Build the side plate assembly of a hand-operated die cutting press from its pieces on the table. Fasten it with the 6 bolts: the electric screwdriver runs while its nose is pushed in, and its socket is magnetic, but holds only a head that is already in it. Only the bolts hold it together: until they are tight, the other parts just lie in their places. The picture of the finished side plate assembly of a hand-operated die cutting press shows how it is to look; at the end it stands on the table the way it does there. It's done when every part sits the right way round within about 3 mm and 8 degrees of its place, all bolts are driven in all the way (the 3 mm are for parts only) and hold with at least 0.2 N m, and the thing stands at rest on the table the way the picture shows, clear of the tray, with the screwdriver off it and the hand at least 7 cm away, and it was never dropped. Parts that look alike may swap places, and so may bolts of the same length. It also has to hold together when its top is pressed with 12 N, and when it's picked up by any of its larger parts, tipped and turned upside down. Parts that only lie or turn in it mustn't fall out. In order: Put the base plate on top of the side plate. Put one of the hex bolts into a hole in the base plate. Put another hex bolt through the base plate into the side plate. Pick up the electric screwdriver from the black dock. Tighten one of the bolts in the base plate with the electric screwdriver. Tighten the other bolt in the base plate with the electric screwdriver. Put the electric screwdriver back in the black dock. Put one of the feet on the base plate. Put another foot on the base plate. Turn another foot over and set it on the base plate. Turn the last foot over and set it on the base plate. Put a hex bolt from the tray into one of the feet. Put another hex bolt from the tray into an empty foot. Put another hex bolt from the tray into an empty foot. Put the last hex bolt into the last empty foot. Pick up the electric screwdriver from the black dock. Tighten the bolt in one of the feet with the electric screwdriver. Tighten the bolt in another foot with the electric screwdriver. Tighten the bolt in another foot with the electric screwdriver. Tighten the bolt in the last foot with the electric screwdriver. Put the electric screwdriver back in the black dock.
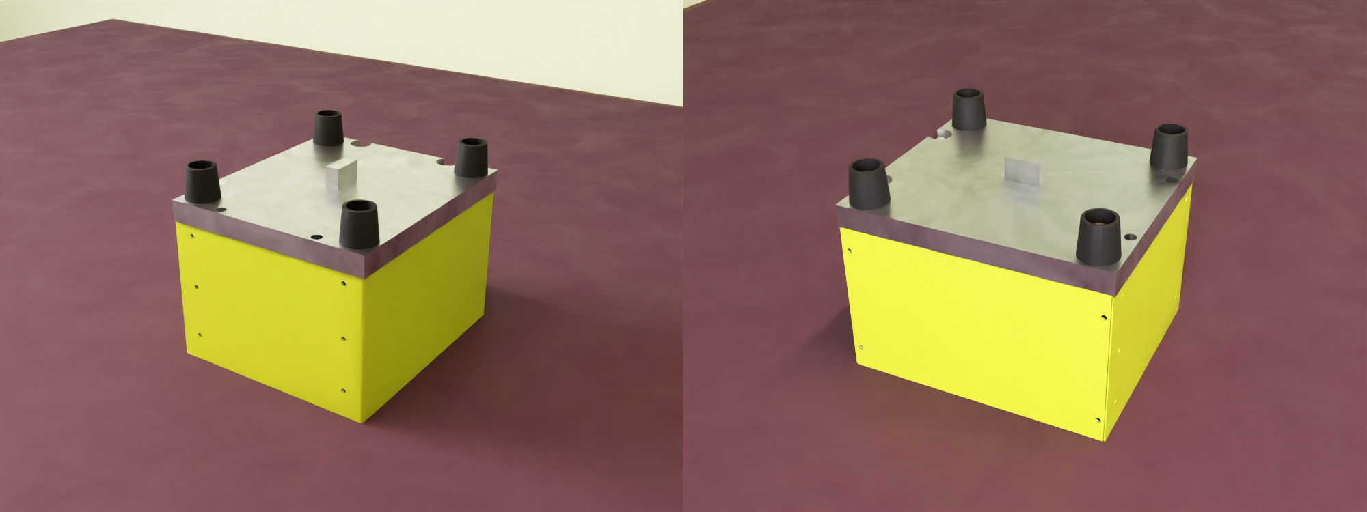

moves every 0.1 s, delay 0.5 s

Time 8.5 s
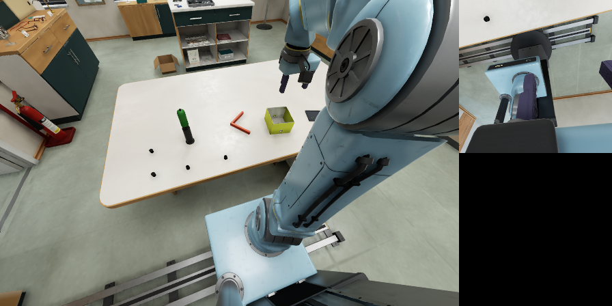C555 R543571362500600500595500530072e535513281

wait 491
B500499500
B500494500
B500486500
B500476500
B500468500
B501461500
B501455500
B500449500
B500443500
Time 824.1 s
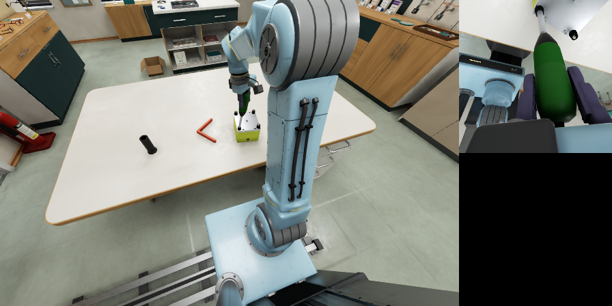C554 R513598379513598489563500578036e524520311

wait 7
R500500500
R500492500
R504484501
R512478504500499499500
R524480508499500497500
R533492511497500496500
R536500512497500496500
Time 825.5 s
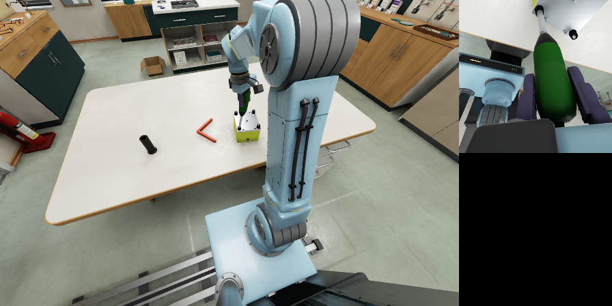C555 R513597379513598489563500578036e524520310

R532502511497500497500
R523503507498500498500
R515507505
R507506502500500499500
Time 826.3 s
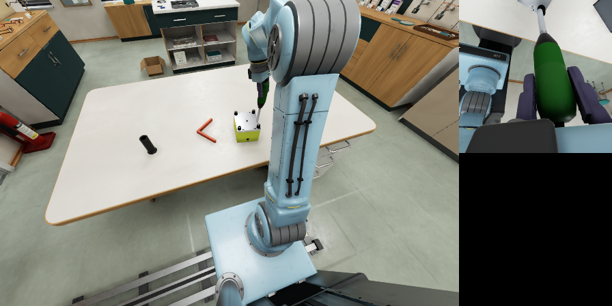C555 R532591385520597483563501578036e528522315

hold
hold
hold
hold
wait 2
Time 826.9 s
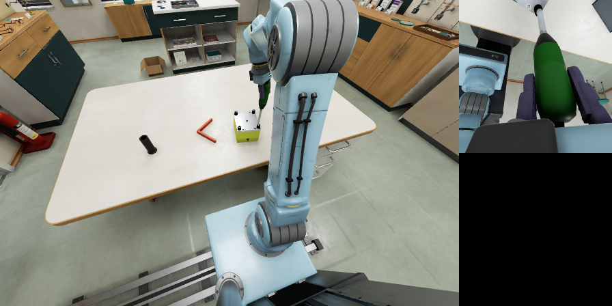C555 R534593386520596483563500578036e528522316

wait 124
R500499499500497500500
R501499498500492500500
R503499497501488500500
R504500496501486500500
R504500496500485499500
R503500497500485499500
R502499498500488500500
R502499499500494500500
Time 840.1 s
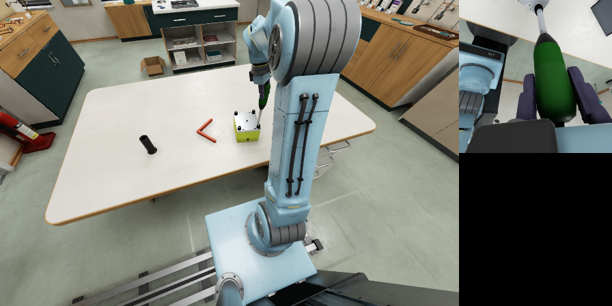C555 R534593385521597485556500583036e529522315

hold
R500500501
R499500500
hold
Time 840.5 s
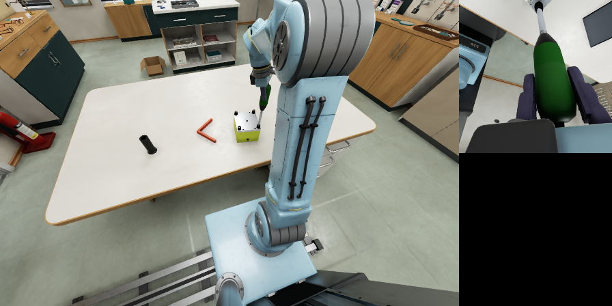C555 R535594384525596490537500593036e529520312

hold
hold
hold
hold
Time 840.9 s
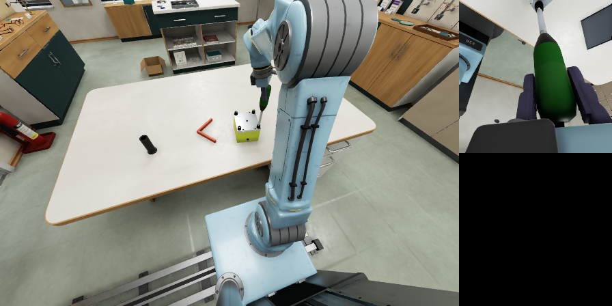C555 R536594384525596491534500594036e530520311

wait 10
R500500500
R500502501
R499502501
hold
R501500500
hold
hold
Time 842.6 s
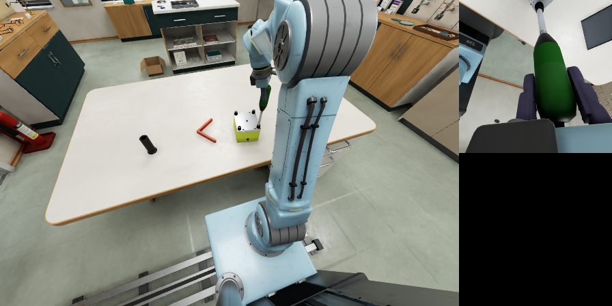C555 R536594384525596491534500594036e530520311

R500499501
hold
R500499500
hold
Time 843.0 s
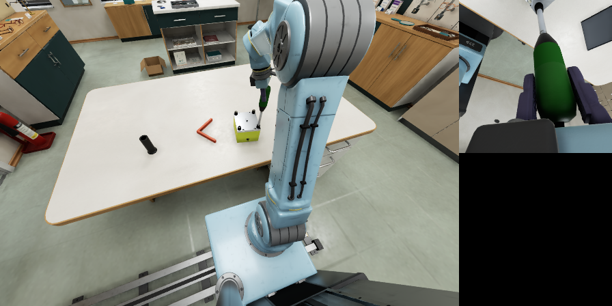C555 R536595384525596491534500594036e529520312

hold
hold
hold
hold
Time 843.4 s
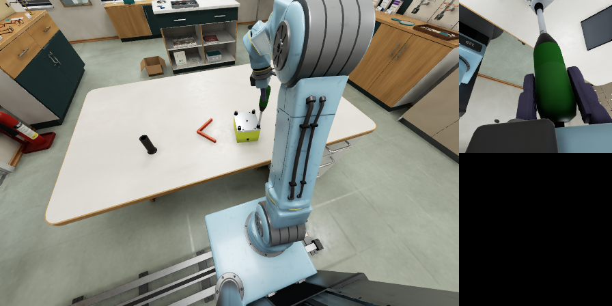C555 R536595384525596491534500594036e530521312

hold
hold
hold
hold
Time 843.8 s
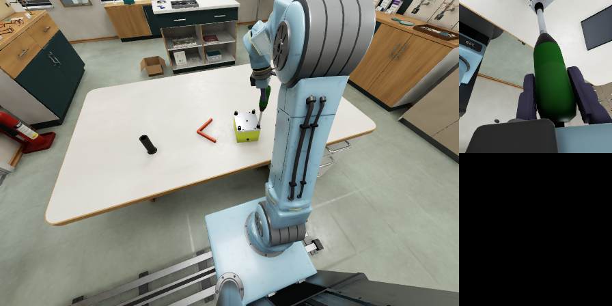C555 R536595384525596491534500594036e530520312

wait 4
R500499499
hold
hold
R499500500
hold
R500500499
hold
hold
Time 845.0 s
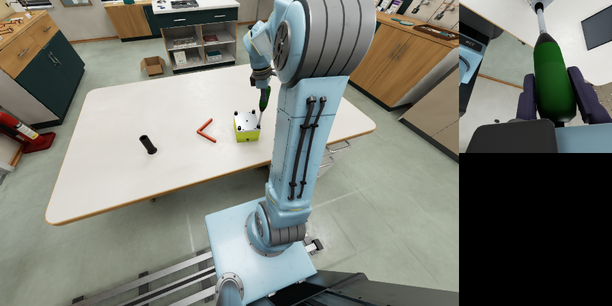C555 R536595384525596491534500594036e530520311

hold
hold
hold
hold
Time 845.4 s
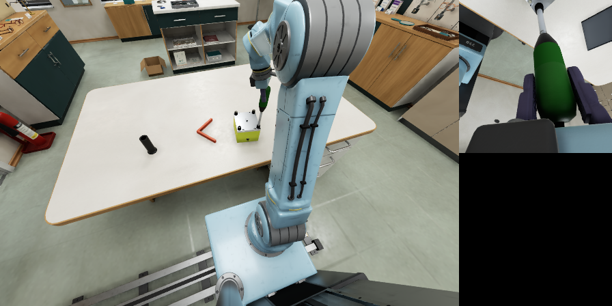C555 R535595384525596491534500594036e529520311

hold
hold
hold
hold
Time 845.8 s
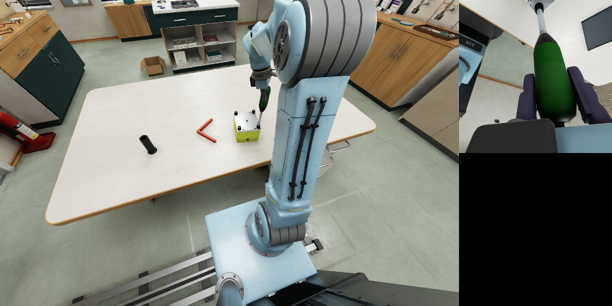C555 R536595384525596491534500594036e530520311

hold
hold
hold
hold
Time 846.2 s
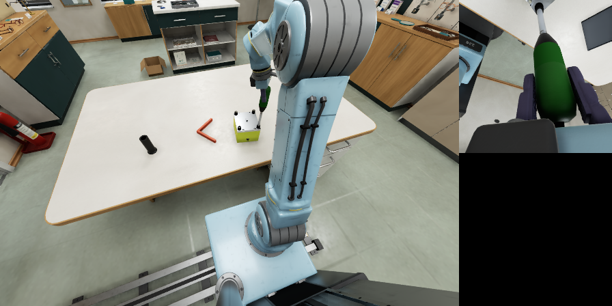C555 R536595384525596491534500594036e530520311

R500500500
R500502500
R500504500
hold
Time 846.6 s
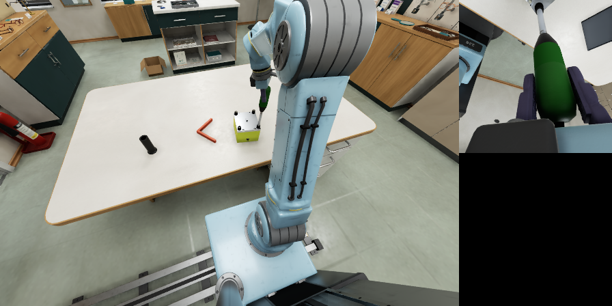C555 R536595384525596491534500594036e530520311

R500504500
hold
hold
R500504500
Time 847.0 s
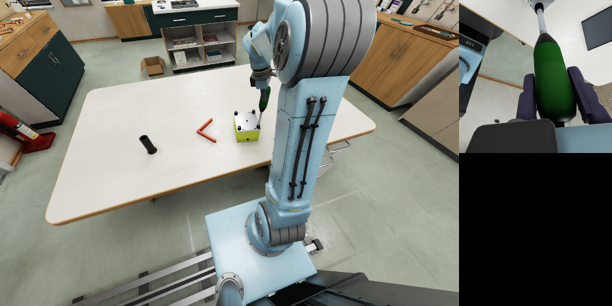C555 R536595384525596491534500594036e530520311

hold
hold
R500504501
hold
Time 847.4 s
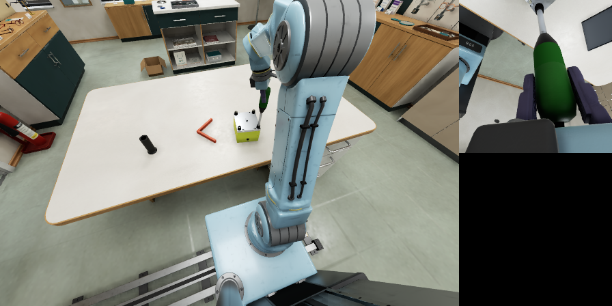C555 R535596384525596491534500594036e529520312

R500504500
R500504500
hold
hold
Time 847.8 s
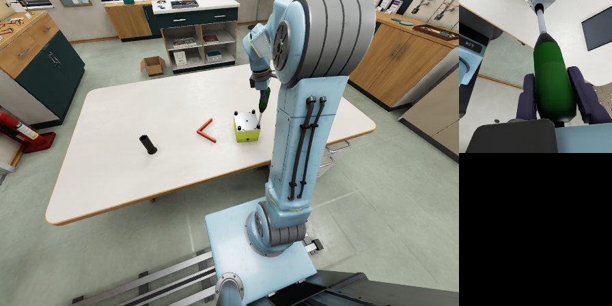C555 R535596384525596491534500594036e529520312

R500505500
hold
hold
hold
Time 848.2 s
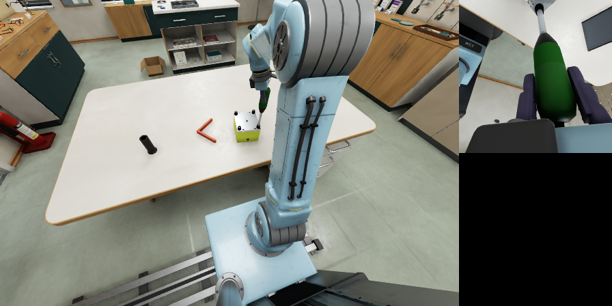C554 R535596384525596491534500594036e529520312

hold
hold
hold
hold
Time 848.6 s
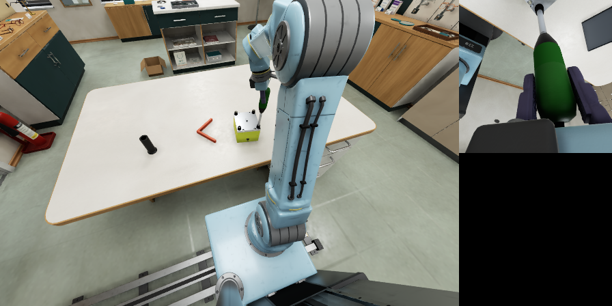C554 R535597384525596491534500594036e529521312

hold
R500505500
hold
hold
